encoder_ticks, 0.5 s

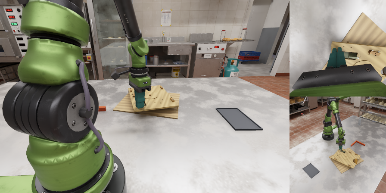R joints 18 19 -3 125 -9 42 30, 313 -114 50, 0 1 -100, 89 45 1, 5. Camera -174 -122 314, 90 -2 -43, -3 -100 -1
2253,2263,2018,3465,1947,2531,2391,5

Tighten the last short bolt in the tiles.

2219,2267,1984,3461,1962,2534,2530,5
